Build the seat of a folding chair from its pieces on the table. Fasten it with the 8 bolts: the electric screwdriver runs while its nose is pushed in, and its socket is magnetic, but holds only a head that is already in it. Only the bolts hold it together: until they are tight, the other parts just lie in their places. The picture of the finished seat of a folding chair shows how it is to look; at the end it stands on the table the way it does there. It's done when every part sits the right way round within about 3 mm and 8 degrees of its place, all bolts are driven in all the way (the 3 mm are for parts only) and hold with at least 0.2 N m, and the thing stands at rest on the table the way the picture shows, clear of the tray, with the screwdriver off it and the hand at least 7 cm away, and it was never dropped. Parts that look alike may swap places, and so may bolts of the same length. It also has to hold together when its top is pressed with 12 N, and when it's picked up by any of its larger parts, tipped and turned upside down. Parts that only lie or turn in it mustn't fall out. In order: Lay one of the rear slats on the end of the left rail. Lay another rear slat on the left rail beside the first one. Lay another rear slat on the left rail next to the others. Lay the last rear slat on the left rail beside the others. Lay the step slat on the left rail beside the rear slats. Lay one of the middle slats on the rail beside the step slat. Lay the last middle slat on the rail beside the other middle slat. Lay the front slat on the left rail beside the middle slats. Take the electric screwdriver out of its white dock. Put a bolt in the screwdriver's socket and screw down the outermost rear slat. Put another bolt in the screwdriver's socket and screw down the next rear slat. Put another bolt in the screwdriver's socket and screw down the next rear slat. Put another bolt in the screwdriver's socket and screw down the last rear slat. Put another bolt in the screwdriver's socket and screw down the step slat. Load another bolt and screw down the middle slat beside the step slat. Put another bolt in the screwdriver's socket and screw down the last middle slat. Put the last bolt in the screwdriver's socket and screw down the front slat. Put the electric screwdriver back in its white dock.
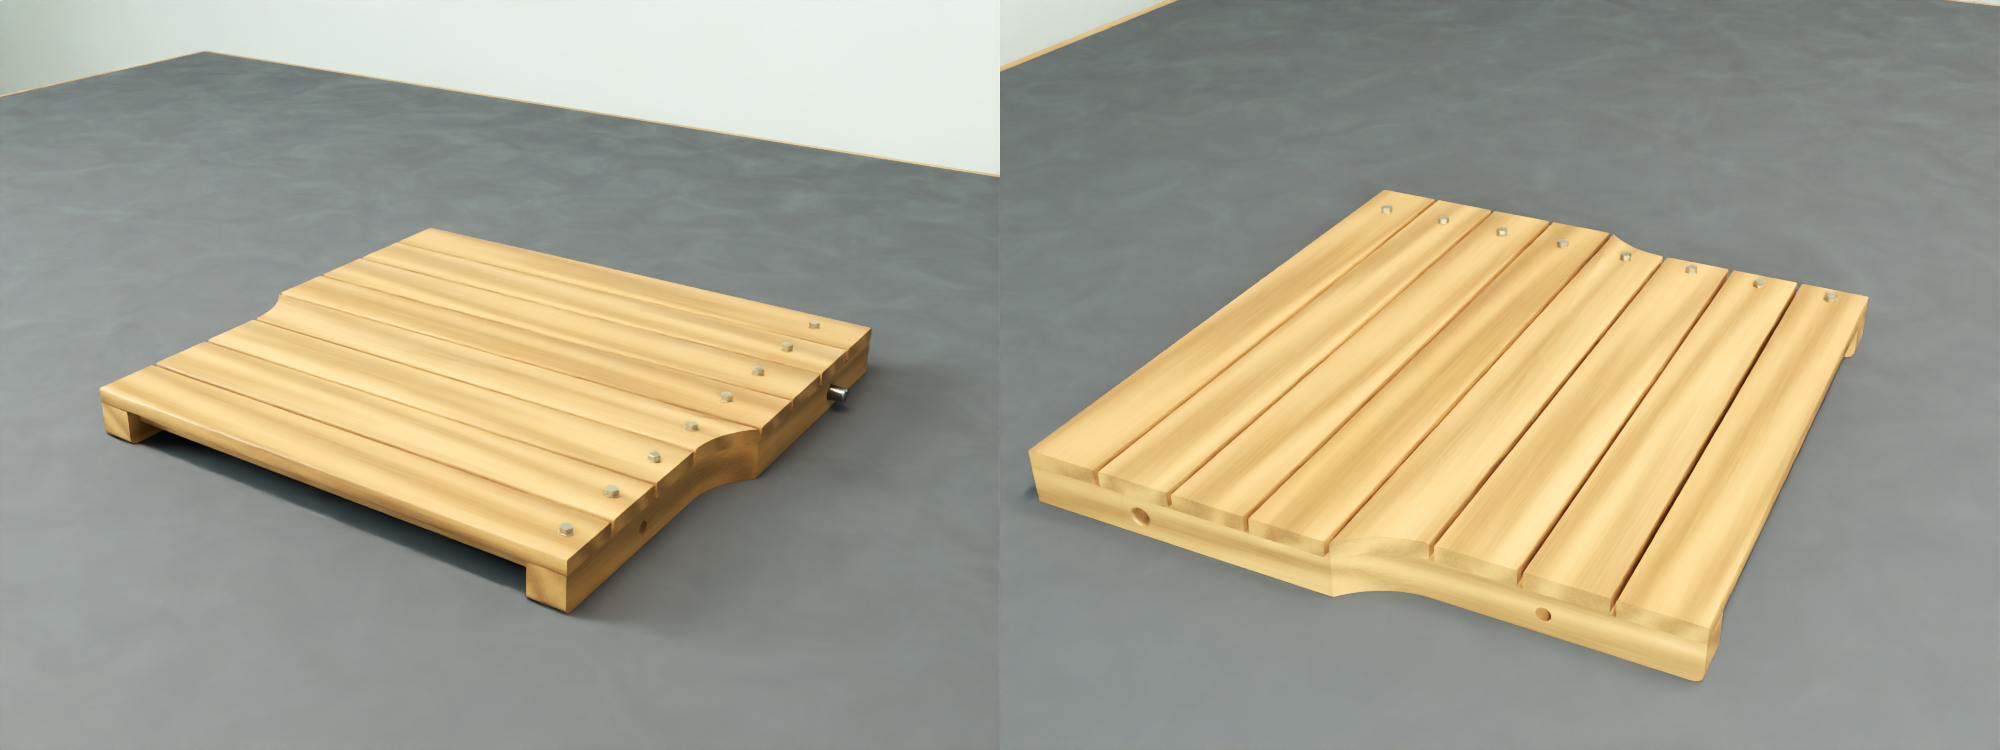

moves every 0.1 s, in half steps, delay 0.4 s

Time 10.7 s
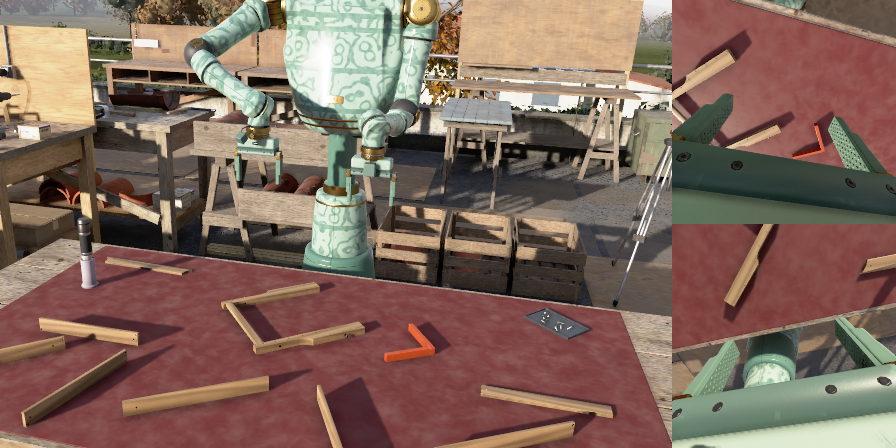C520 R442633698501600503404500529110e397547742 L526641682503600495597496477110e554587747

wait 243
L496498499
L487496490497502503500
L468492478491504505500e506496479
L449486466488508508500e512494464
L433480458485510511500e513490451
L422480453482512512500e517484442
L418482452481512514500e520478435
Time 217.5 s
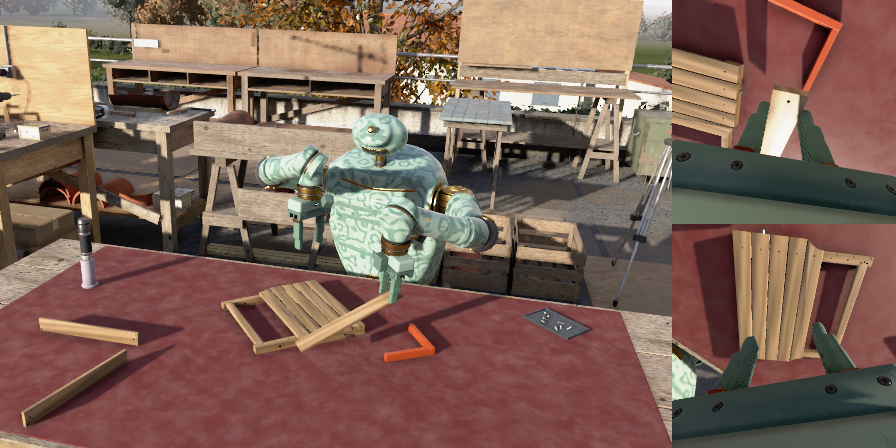C520 R484657633497600503427499432062e455624698 L532674603489599510527512404033e593644630

R500514500 L440510541494566526500
R499528502 L441512539492566525500
R499546502 L447514535493558523500
R499558502 L456512530494548519500
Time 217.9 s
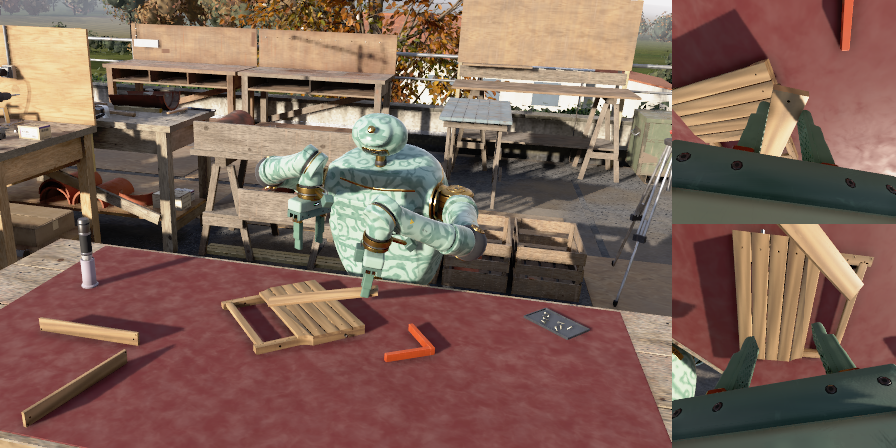C520 R484658633497600503427499432062e455625698 L519676611478596516474510404033e586650630

R502558501 L471508523497532514500
R501554503 L482504517496520509500
R501544503e493540497 L493502508
R501534503
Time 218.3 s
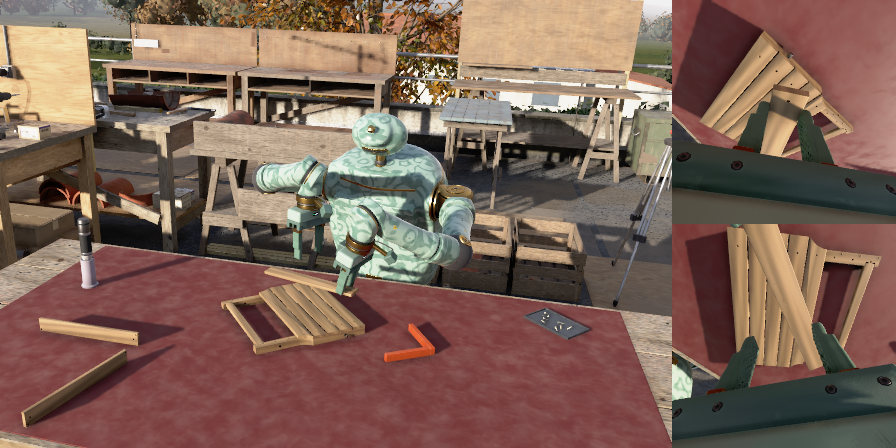C520 R483669633497600503427499432062e452631697 L508679617471593522437499422033e578658631

R502522501 L501498503502500501500
R500512500
hold
hold
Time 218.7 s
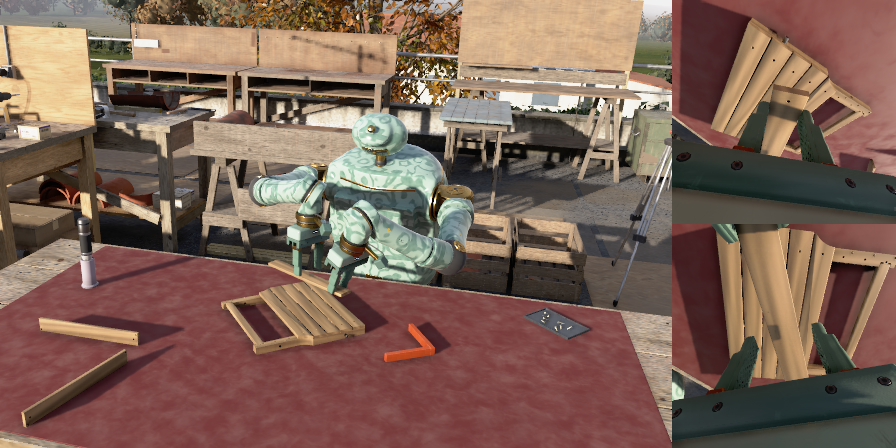C520 R484678633497600502427499432062e450640697 L507680618470593523433496426033e577660632

hold
hold
hold
L500498500
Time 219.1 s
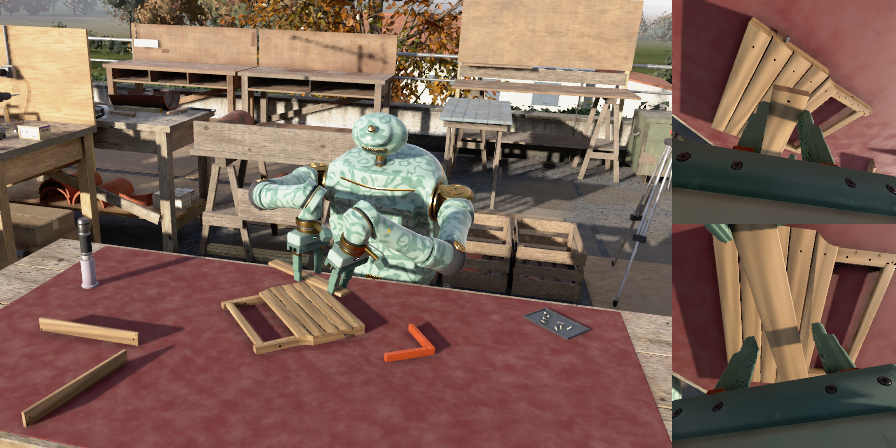C520 R484679633497600502427499432062e450641697 L507680618470592523433497426033e577660632

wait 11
R500500500503500499500
hold
R499500502500500500460
R499498502500498500460
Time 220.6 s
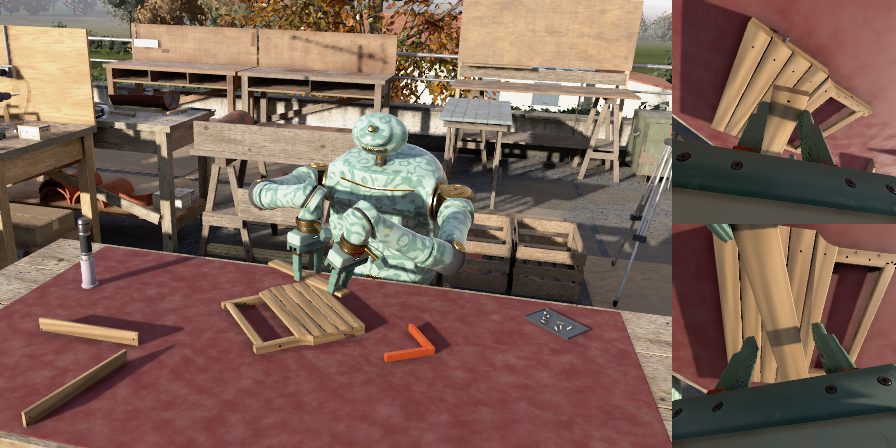C520 R484679633497600502427499432062e450641697 L507680618470592523433497426033e577660632

R499498502500500500460
R502498501500500500466
L501500503
hold
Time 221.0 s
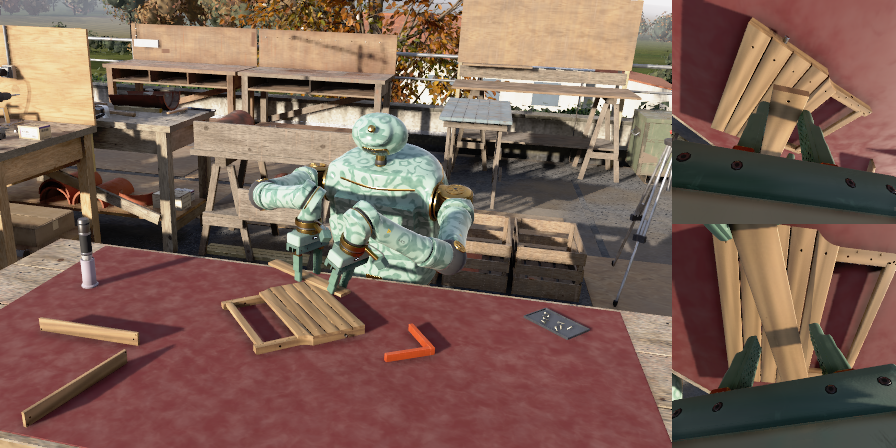C520 R483680633497600504427500432034e450641696 L507680618470592523433497426033e577660632

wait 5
L499498502498500499524
hold
hold
hold
L502498501
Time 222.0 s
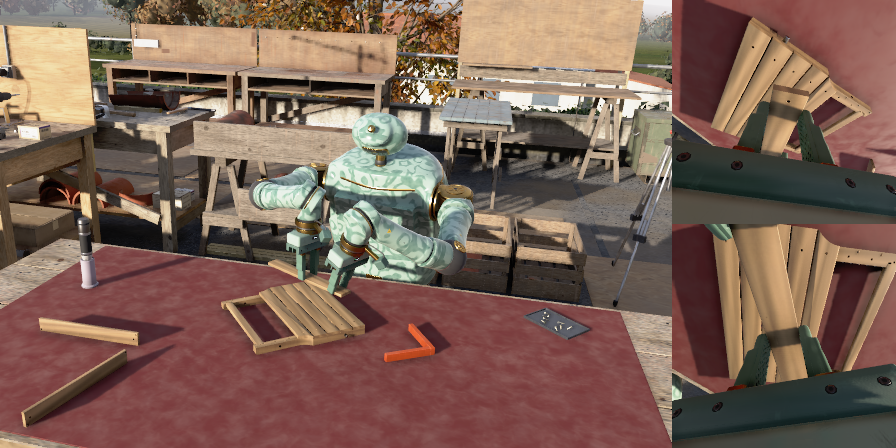C520 R483680633497600504427500432034e450641696 L507680618470592523433497426033e577660632

L504492500
L508484497
R499500502 L515474489
R495502502500502500500 L525462480
R485510500501506498500 L540452475e532452489
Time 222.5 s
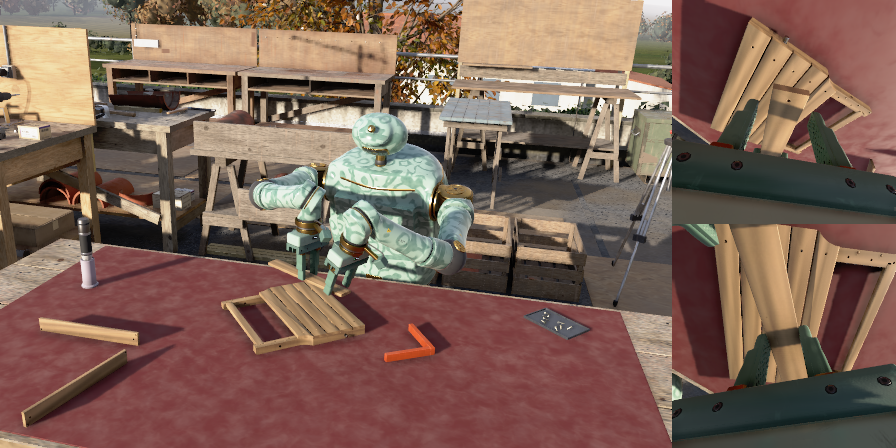C520 R483680633497600504427501432034e450641696 L507680618470593523433496426057e577659632

R473520498501512496500 L551444471
R454532496504518495500 L554450468e542446493
R439540497505524493500 L552458472
R431548496506528491500 L539468477
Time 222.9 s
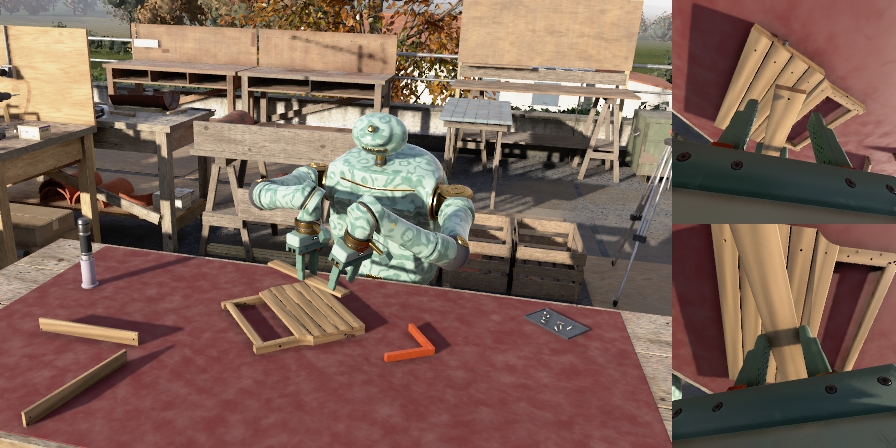C520 R482680633497600504426501432034e449642697 L511673614470593523433496426057e581652630

R431552496505528493500 L526478484e516476502
R443552496504522495500
R456548497503516497500 L505496498e506488500
R475542498503510499500
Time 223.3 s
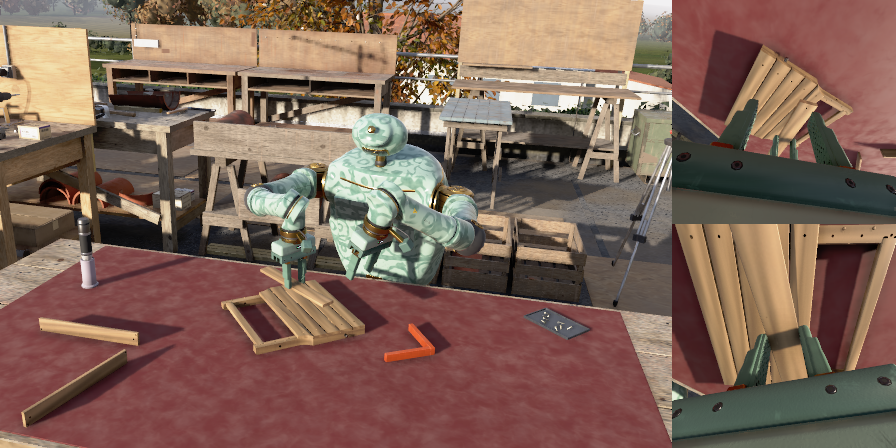C520 R471689632503600507417507445034e444648699 L522663608470593523433496426057e589643630

R488534497500506500500
R498522499
R501514503
hold
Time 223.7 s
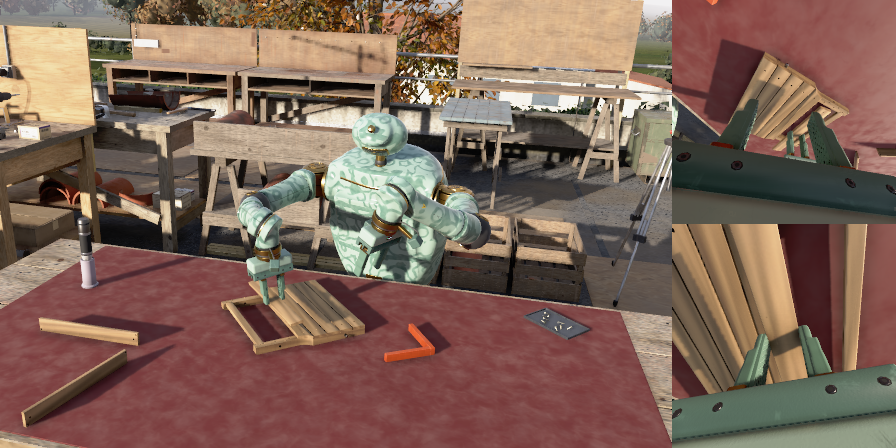C520 R459700632508599510410512458034e443654701 L525662606470593523433496426057e590640630

R500500500
hold
hold
hold
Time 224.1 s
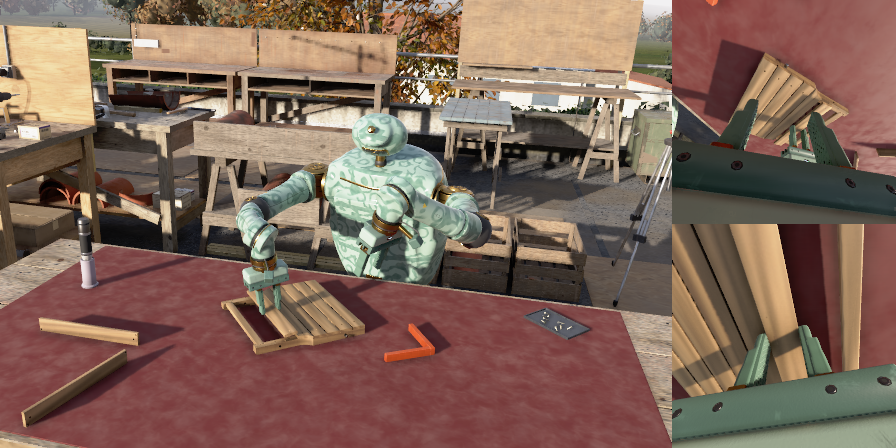C520 R458705631508599510409512460034e442657701 L525662606470593523433496426057e590640630

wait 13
R501500503
R501502503
R500506500501500498500
R500508500
R501506503
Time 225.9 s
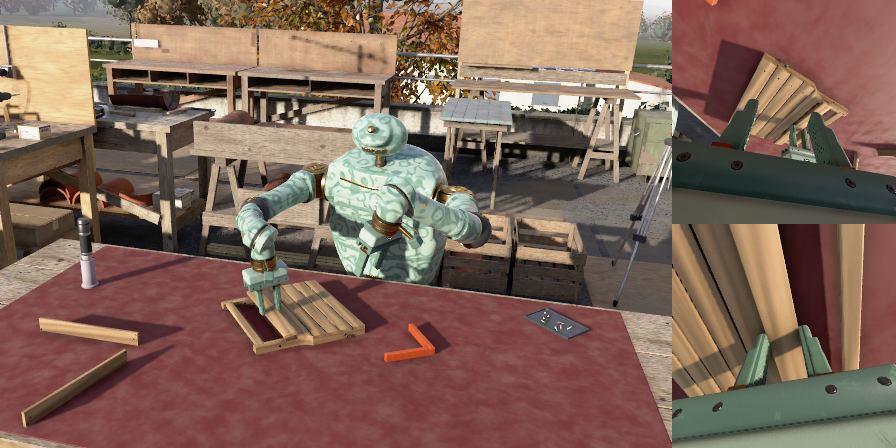C520 R458705631508599510409512460034e442657701 L525662606470593523433496426057e590640630

R501504503
hold
hold
hold
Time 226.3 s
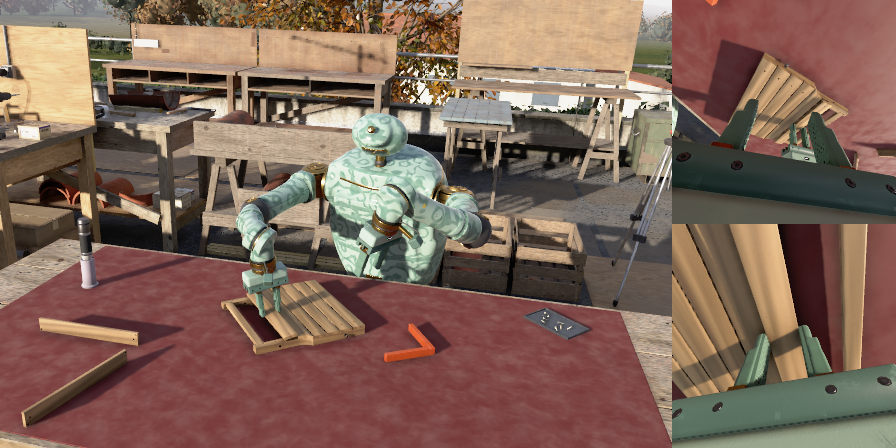C520 R458707631509599510409513460034e443658701 L525662606470593523433496426057e590640630

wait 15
R499500502
R497502501
hold
hold
hold
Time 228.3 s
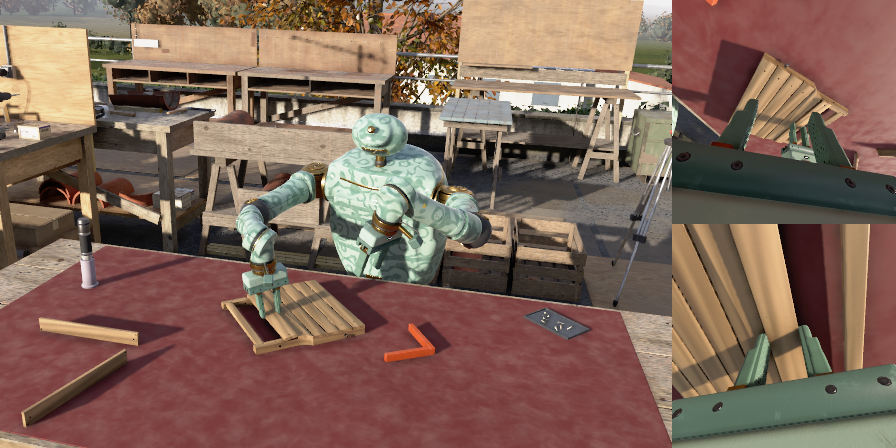C520 R458707631509599510409513460034e443658701 L525662606470593523433496426057e590640630

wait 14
R500500500500500500514
R500500500500500500509
hold
hold
hold
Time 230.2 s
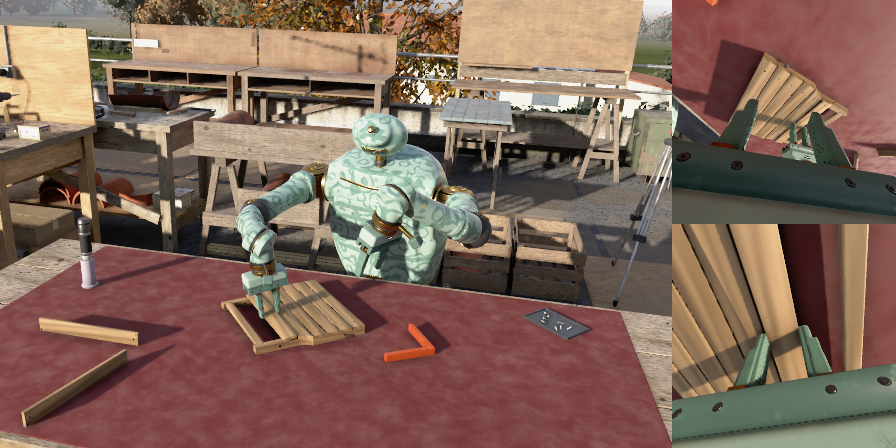C520 R458708631509599510409512460043e443658701 L525662606470593523433496426057e590640630

hold
hold
R501498503
hold
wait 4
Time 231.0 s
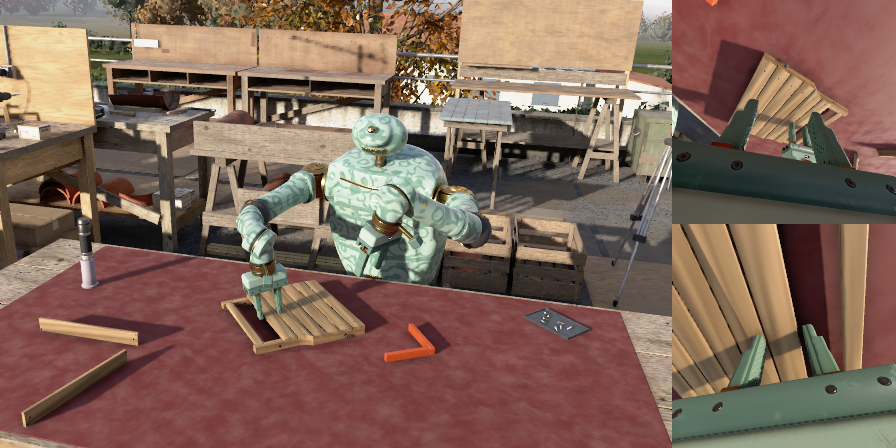C520 R458708631509599510409513460043e443658701 L525662606470593523433496426057e590640630

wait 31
R500496500
R500492500
R501484503
R501472503
R499464502
R501460503
R501462503
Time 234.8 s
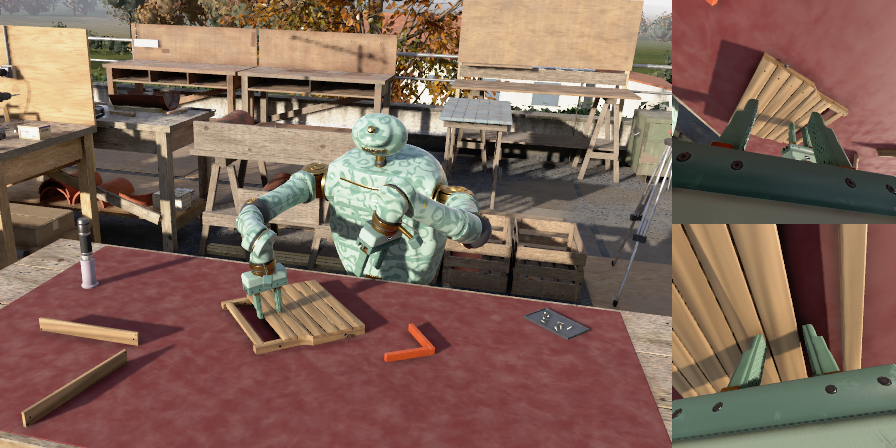C520 R458707631509599510409513460043e443657701 L525662606470593523433496426057e590640630

R502472501
R500482500
R500490500
hold
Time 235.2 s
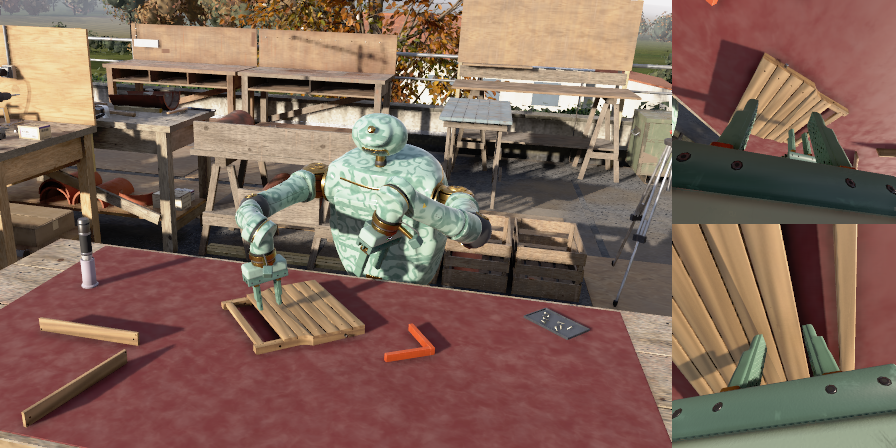C520 R458699632509599510409512460043e442652701 L525662606470593523433496426057e590640630

hold
hold
B500499501
B500494506
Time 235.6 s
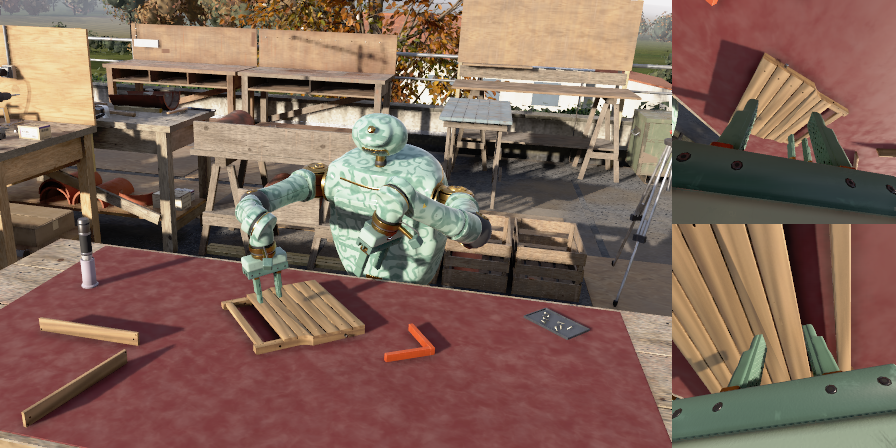C520 R458696631509599510409513460043e442651701 L525662606470593523433496426057e590640630

B500484516
B500472528
B500461538
B500452547
B500445555
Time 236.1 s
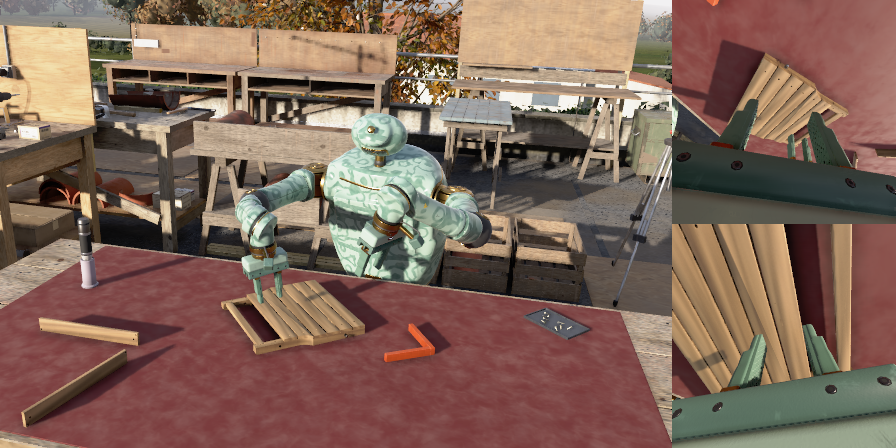C520 R458696631509599511410512458043e441651700 L526662607469593522435496425057e591640632

B501440560
B501437564
B501435565
B501436563
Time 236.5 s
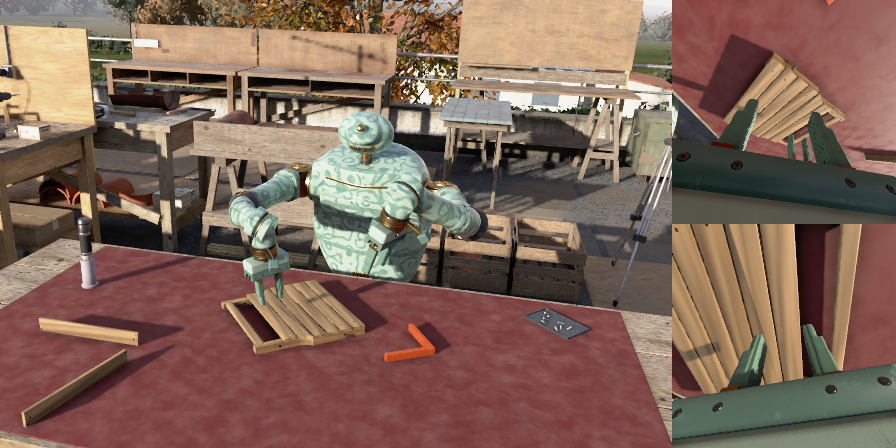C520 R460696628507599512417513446043e433651693 L530662613467593518446496416057e591640647

B501440559
B501447553
B501454546
B500464536
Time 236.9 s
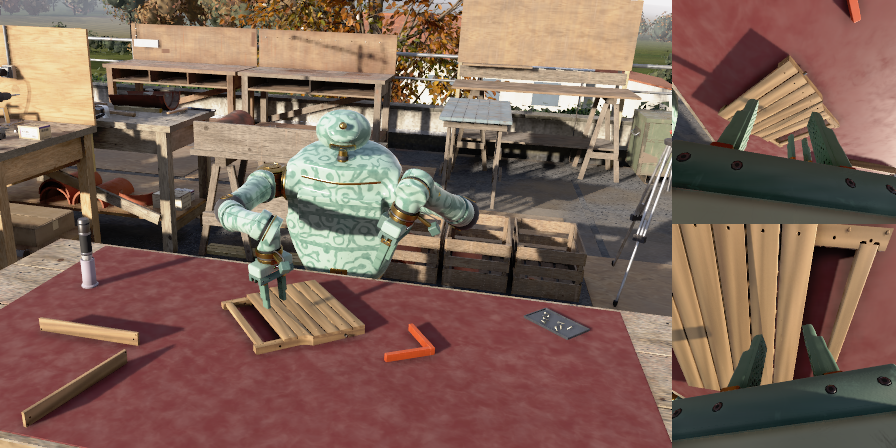C520 R464696623505599513431513429043e425651683 L535662624464593510465496406057e588640668

B499475526
B500486514
hold
hold
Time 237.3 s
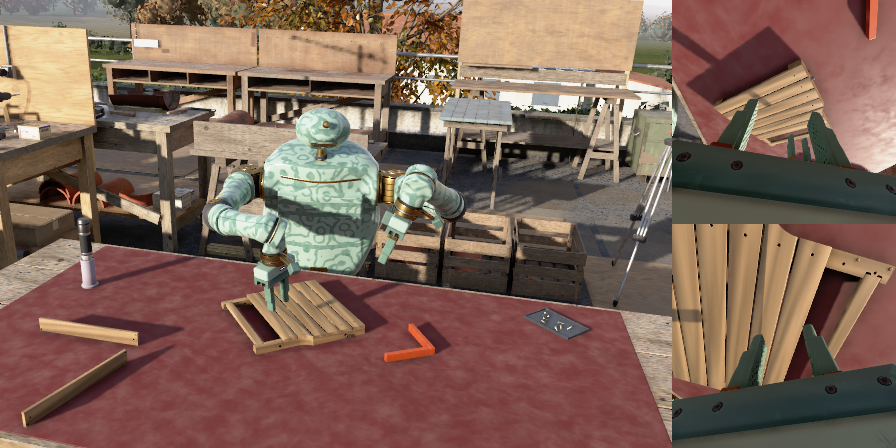C520 R466696621503599513440513421043e420651674 L537662630463593506476496403057e583640683

hold
hold
hold
hold
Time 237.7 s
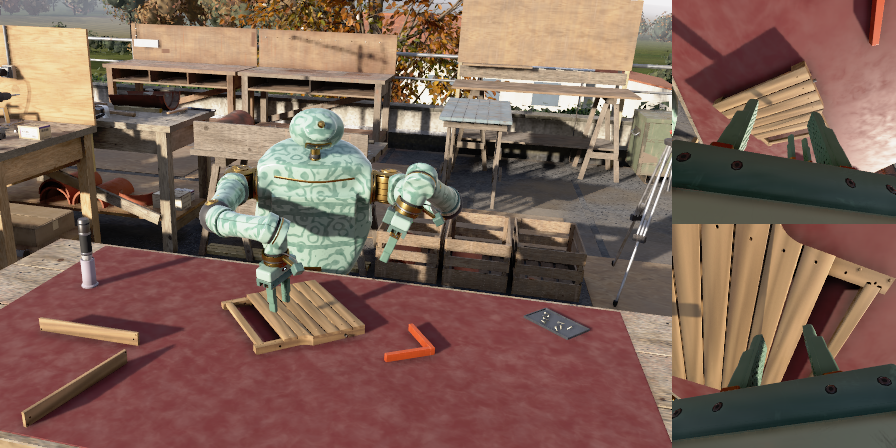C520 R467696620503599514442513420043e419651672 L537662632463593505479496402057e582640685

hold
hold
hold
hold
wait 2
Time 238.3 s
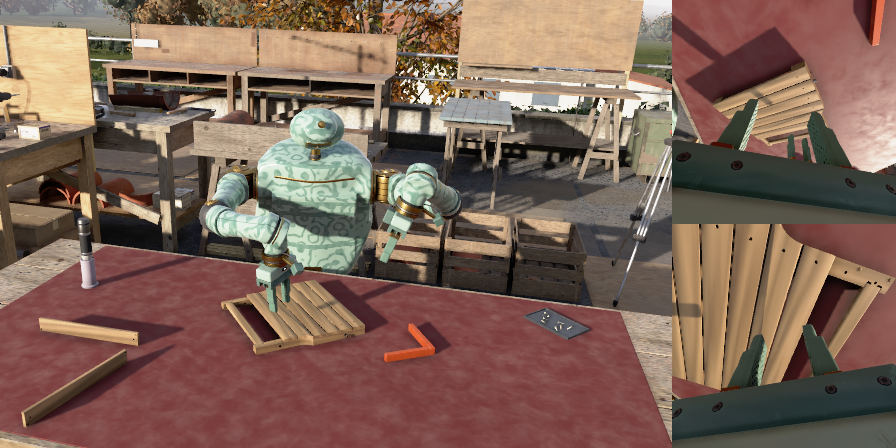C520 R467696620503599513442513420043e419651672 L537662632463593505479496402057e582640685

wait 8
R497498501500500500493 L499498502500500500504
R489498496497494501500 L491490505497498501500
R477500488492488503500 L481482510497494503500
R457500478487478506500 L468468515494490504500
R437500468482468508500 L454456518491488505500
R423500460478460511500 L440446521490484504500
R415500453475456514500 L429438525489480506500
